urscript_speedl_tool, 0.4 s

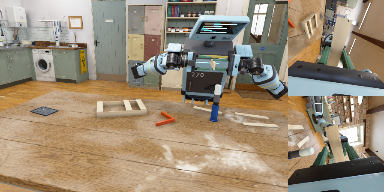R 375 150 1105, 97 1 -22, 1 -100 0, 56. L 394 150 1063, -97 0 23, 0 -100 0, 36. Base. Camera 491, 1 31 95, 100 -2 0

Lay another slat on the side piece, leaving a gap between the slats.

speedl(in_tool([0.002, 0.003, 0.021, 0.00, 0.00, 0.00]), a=5) # right
rq_move(125) # right
speedl(in_tool([0.000, 0.000, 0.000, 0.00, 0.00, 0.00]), a=5) # left
rq_move(194) # left
set_base([0.000, 0.000, 0.000])
